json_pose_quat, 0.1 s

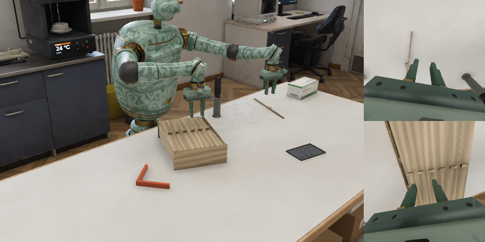R 472 -247 167, 1 0 -100, -64 -77 0, 39. L 633 258 142, 0 0 -100, -64 -77 0, 30. Base. Camera 1218 -1618 834, -47 78 -41, 86 51 0
{"right": {"position": [0.472, -0.247, 0.167], "rotation": [0.001, -0.940, 0.342, -0.003], "gripper": 0.039}, "left": {"position": [0.633, 0.258, 0.142], "rotation": [0.001, 0.941, -0.339, 0.001], "gripper": 0.030}, "base": [0.000, 0.000, 0.000]}

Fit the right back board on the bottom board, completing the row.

{"right": {"position": [0.472, -0.248, 0.166], "rotation": [0.002, -0.940, 0.342, -0.003]}, "left": {"rotation": [0.000, 0.941, -0.339, 0.000]}, "base": [0.012, 0.040, 0.013]}
